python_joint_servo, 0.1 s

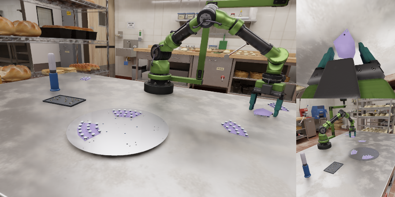R joints -58 55 35 77 -52 68 104, 101 508 15, 0 0 -100, -41 -91 0, 80. Camera 933 319 263, -88 -36 -30, -39 92 5
arm.servo_j([-1.009, 0.954, 0.608, 1.351, -0.911, 1.191, 1.822])
arm.gripper.move(0.080)

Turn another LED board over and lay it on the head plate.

arm.servo_j([-1.005, 0.959, 0.610, 1.347, -0.905, 1.193, 1.814])
arm.gripper.move(0.058)
